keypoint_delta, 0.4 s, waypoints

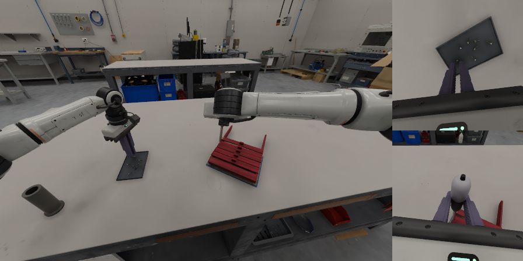R 114 267 484, 17 56 81, 98 0 -20, 30. L -290 419 421, -2 100 0, -22 0 -97, 10. Base. Camera 447, 0 57 82, 100 0 0

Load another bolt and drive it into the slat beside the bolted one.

R503500502510500499490500503 L500500500501500504499500495 B500500500
